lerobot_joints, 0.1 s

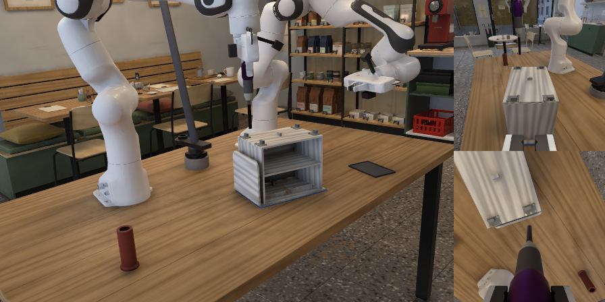R joints 44 -23 -10 129 -4 73 -17, 430 -125 1185, 1 2 -100, 80 -60 0, 36. L joints 6 17 -23 116 62 113 37, 535 292 1078, -34 -93 -16, -94 34 0, 9. Camera 1325 -1063 1343, -70 65 -30, 69 72 -6
{"right_j1.pos": 44.1, "right_j2.pos": -23.1, "right_j3.pos": -10.2, "right_j4.pos": 128.7, "right_j5.pos": -3.8, "right_j6.pos": 72.8, "right_j7.pos": -17.4, "right_grip.pos": 46, "left_j1.pos": 6.0, "left_j2.pos": 17.2, "left_j3.pos": -23.2, "left_j4.pos": 115.9, "left_j5.pos": 61.7, "left_j6.pos": 113.0, "left_j7.pos": 37.0, "left_grip.pos": 12}

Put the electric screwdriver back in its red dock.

{"right_j1.pos": 43.0, "right_j2.pos": -27.6, "right_j3.pos": -13.8, "right_j4.pos": 132.7, "right_j5.pos": -6.1, "right_j6.pos": 73.3, "right_j7.pos": -20.7, "right_grip.pos": 33, "left_j1.pos": 6.0, "left_j2.pos": 17.1, "left_j3.pos": -23.3, "left_j4.pos": 115.9, "left_j5.pos": 61.6, "left_j6.pos": 112.9, "left_j7.pos": 37.1, "left_grip.pos": 12}
